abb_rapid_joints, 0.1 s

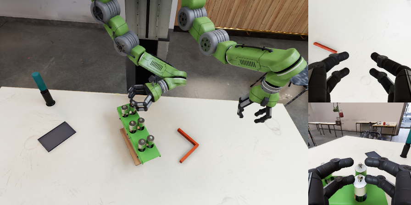R joints -59 3 27 53 37 158 -55, 421 -49 961, 49 -85 -19, -87 -50 0, 18, tips 18 -17 131, 18 17 130, -18 17 131, -18 -17 131. L joints 30 7 60 47 62 -150 -79, 499 442 1019, 0 0 -100, 35 94 0, 42, tips 18 29 147, 18 -29 147, -18 -29 146, -18 29 147. Torso joints 796. Base. Camera 970 25 1591, -66 4 -75, -2 100 7
T_ROB_R: MoveAbsJ [-59.0,2.8,26.5,53.5,37.3,158.4,-54.8], vmax, fine, tool0;
T_ROB_R: g_MoveTo 17.9;
T_ROB_R: Set_thumb [18.4,-17.3,131.1];
T_ROB_R: Set_index [18.4,16.5,130.4];
T_ROB_R: Set_middle [-18.4,17.0,130.7];
T_ROB_R: Set_ring [-18.4,-17.1,130.7];
T_ROB_L: MoveAbsJ [30.2,6.6,60.0,47.4,62.2,-150.3,-78.6], vmax, fine, tool0;
T_ROB_L: g_MoveTo 42.1;
T_ROB_L: Set_thumb [18.4,29.1,146.6];
T_ROB_L: Set_index [18.4,-29.0,146.6];
T_ROB_L: Set_middle [-18.4,-28.9,146.4];
T_ROB_L: Set_ring [-18.4,29.2,146.5];
Set_torso [795.8];
Set_base [0.0,0.0,0.0];

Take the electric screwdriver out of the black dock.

T_ROB_R: MoveAbsJ [-59.4,2.3,28.5,52.9,34.8,160.8,-57.7], vmax, fine, tool0;
T_ROB_R: Set_thumb [18.4,-16.9,130.4];
T_ROB_R: Set_index [18.4,16.8,130.3];
T_ROB_R: Set_middle [-18.4,17.3,130.2];
T_ROB_R: Set_ring [-18.4,-17.2,130.9];
T_ROB_L: MoveAbsJ [30.3,6.5,60.0,47.5,62.1,-150.3,-78.6], vmax, fine, tool0;
T_ROB_L: g_MoveTo 41.6;
T_ROB_L: Set_thumb [18.4,28.2,146.9];
T_ROB_L: Set_index [18.4,-28.6,146.7];
T_ROB_L: Set_middle [-18.4,-29.5,146.3];
T_ROB_L: Set_ring [-18.4,29.9,146.6];
Set_base [0.2,0.0,0.0];
